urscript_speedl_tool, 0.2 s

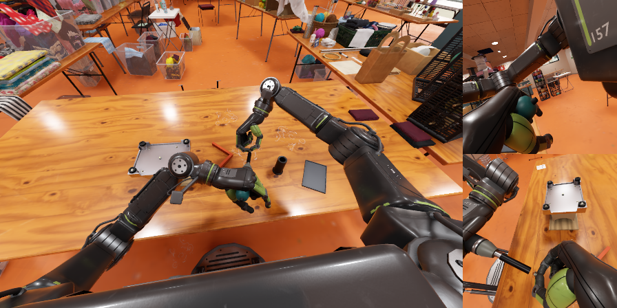R 70 432 345, 20 70 -68, -95 30 3, 0, tips 19 41 106, 19 54 108, 7 45 63, -11 43 56, -22 42 51. L 70 402 141, 58 71 -39, -78 62 -4, 21, tips 15 -22 125, 15 -71 125, 6 -44 74, -9 -37 71, -21 -33 68. Base. Head -8 52. Camera 610, 0 79 62, 100 0 0

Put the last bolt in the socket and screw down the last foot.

speedl(in_tool([0.021, -0.002, 0.006, 0.00, 0.00, 0.00]), a=5) # right
rq_move(255) # right
set_thumb([0.000, 0.000, 0.000]) # right
set_index([0.000, 0.000, 0.000]) # right
set_middle([0.000, 0.000, 0.000]) # right
set_ring([0.000, 0.000, 0.000]) # right
set_little([0.000, 0.000, 0.000]) # right
speedl(in_tool([0.000, 0.000, 0.000, 0.00, 0.00, 0.00]), a=5) # left
rq_move(201) # left
set_thumb([-0.006, -0.001, -0.005]) # left
set_index([0.000, 0.000, 0.000]) # left
set_middle([0.000, 0.000, 0.000]) # left
set_ring([0.000, 0.000, 0.000]) # left
set_little([0.000, 0.000, 0.000]) # left
set_base([0.000, 0.000, 0.00])
set_head([0.00, 0.00])
